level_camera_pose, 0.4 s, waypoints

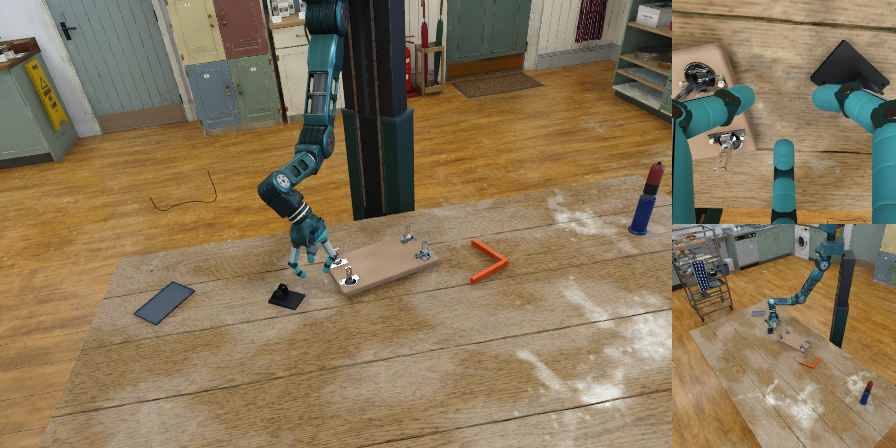R -145 765 931, -2 100 0, -95 -2 32, 51, tips 0 -34 152, 29 17 152, -29 17 152. Base. Camera 870, -6 56 82, 99 11 0
R464691483498600500405498532051t500500500i500500500m500500500 B500500500

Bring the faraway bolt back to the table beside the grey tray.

R472691481498600500403498526052 B407492601
